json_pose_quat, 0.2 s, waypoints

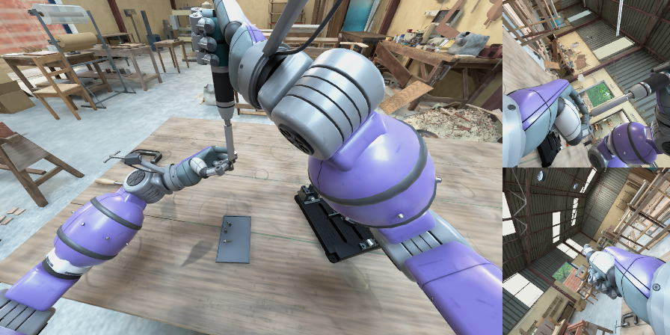R 439 167 510, 0 99 14, 99 -2 14, 0, tips 54 100 78, 22 35 61, 5 32 59, -11 29 55. L 442 98 284, -30 -92 25, -95 30 -3, 0, tips 18 -39 106, 19 -54 107, 7 -45 64, -10 -43 56. Base. Head 10 42. Camera 182 15 516, 73 13 -67, 18 -98 0
{"right": {"position": [0.439, 0.167, 0.510], "rotation": [0.494, -0.430, -0.495, -0.571], "gripper": 0.000, "thumb": [0.054, 0.100, 0.078], "index": [0.022, 0.035, 0.061], "middle": [0.005, 0.032, 0.059], "ring": [-0.011, 0.029, 0.055]}, "left": {"position": [0.442, 0.098, 0.284], "rotation": [0.631, 0.354, -0.501, 0.475], "gripper": 0.000, "thumb": [0.018, -0.039, 0.106], "index": [0.019, -0.054, 0.107], "middle": [0.007, -0.045, 0.064], "ring": [-0.010, -0.043, 0.056]}, "base": [0.000, 0.000, 0.000], "head": [0.178, 0.734]}

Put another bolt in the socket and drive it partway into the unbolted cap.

{"right": {"rotation": [0.494, -0.431, -0.496, -0.570], "index": [0.022, 0.038, 0.060], "middle": [0.005, 0.036, 0.056], "ring": [-0.011, 0.032, 0.051]}, "left": {"thumb": [0.019, -0.043, 0.105], "index": [0.020, -0.051, 0.105], "middle": [0.007, -0.045, 0.063]}}
